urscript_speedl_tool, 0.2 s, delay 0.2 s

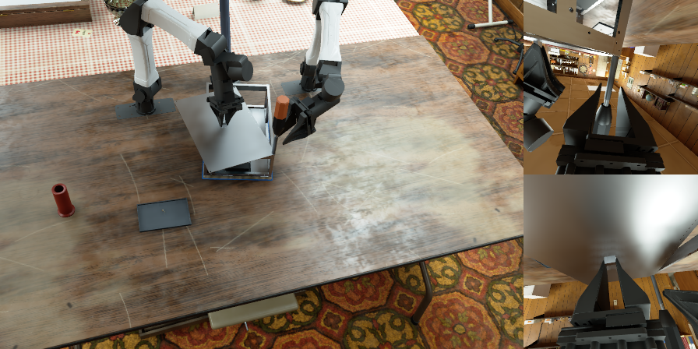R -11 1171 1138, 19 88 -44, 91 2 41, 17. L 165 1139 1056, -79 26 -56, 58 0 -82, 30. Camera 2071, 7 78 63, 100 -9 0

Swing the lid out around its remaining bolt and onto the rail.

speedl(in_tool([0.000, 0.000, 0.000, 0.00, 0.00, 0.00]), a=5) # right
rq_move(231) # right
speedl(in_tool([0.002, 0.002, 0.031, 0.00, 0.00, 0.00]), a=5) # left
rq_move(154) # left
